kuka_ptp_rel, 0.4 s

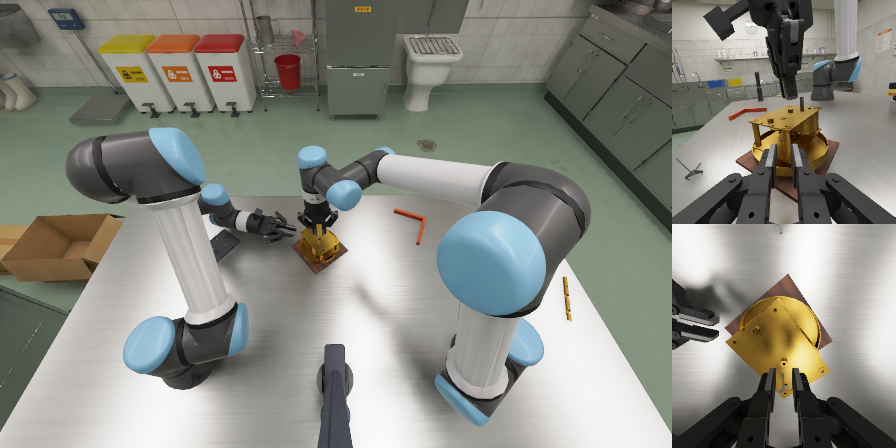R joints 38 20 96 111 87 36, 427 47 138, -10 -2 -100, 3 -100 1, 18. L joints -14 35 114 61 28 -3, 470 163 70, -25 -97 -2, -96 25 -9, 16. Camera -86 -1 856, 60 -1 -80, -2 -100 0

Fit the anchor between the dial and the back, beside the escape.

R: PTP_REL {A1 1.36, A2 -2.34, A3 2.81, A4 4.79, A5 2.90, A6 8.22}
R: GRIP(19.5)
L: PTP_REL {A1 4.27, A2 -0.02, A3 -6.36, A4 5.94, A5 7.35, A6 -10.15}
L: GRIP(8.5)
